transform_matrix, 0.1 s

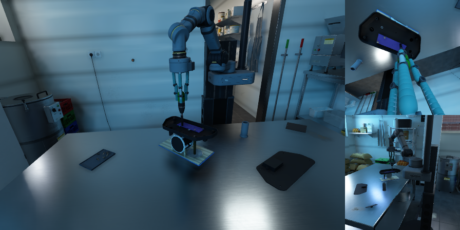R 477 -368 273, -3 1 -100, 37 -93 -2, 35. Base. Camera 1288 -438 512, -93 2 -37, 5 100 -5
matrix: 0.928 0.372 -0.035 0.477 0.372 -0.928 0.013 -0.368 -0.028 -0.025 -0.999 0.273; gripper: 0.035
base: 0.000 0.000 0.000

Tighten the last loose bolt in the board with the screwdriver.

matrix: 0.928 0.372 -0.036 0.477 0.372 -0.928 0.010 -0.368 -0.030 -0.023 -0.999 0.268; gripper: 0.000
